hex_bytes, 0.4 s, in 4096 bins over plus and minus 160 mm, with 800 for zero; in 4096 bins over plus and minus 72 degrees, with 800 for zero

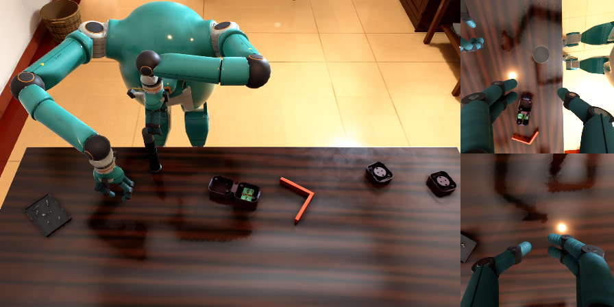R -361 1069 702, 3 100 -1, 100 -3 -3, 25, tips 0 -18 141, 12 24 144, -12 24 145. L -222 910 879, 0 100 0, 16 0 99, 64, tips 0 42 146, 12 -40 147, -12 -40 147. Base. Camera 1935, 1 77 64, 100 -1 0

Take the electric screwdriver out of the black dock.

800800800800800800D488007F37E38007FE7E380080A7E3A518378B57FD7F29F16DD800800800800800800800800800800800800
